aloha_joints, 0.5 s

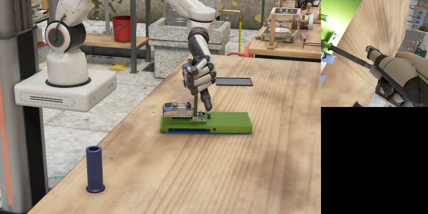R joints 7 22 105 -87 70 11, 562 -289 914, -51 -70 -49, 86 -42 -29, 0, tips 94 135 112, 31 52 95, 8 51 81, -16 50 78, -40 58 88. Torso joints 412. Base. Camera 963 -1733 1415, -28 90 -34, 95 30 0
[0.123, 0.386, 1.824, -1.516, 1.227, 0.195, 0.00, 0.094, 0.135, 0.112, 0.031, 0.052, 0.095, 0.008, 0.051, 0.081, -0.016, 0.050, 0.078, -0.040, 0.058, 0.088, 0.412, 0.000, 0.000, 0.000]

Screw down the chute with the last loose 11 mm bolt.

[0.121, 0.377, 1.839, -1.520, 1.226, 0.203, 0.00, 0.091, 0.136, 0.113, 0.031, 0.053, 0.092, 0.008, 0.052, 0.079, -0.016, 0.051, 0.076, -0.040, 0.058, 0.087, 0.412, 0.000, 0.000, 0.000]
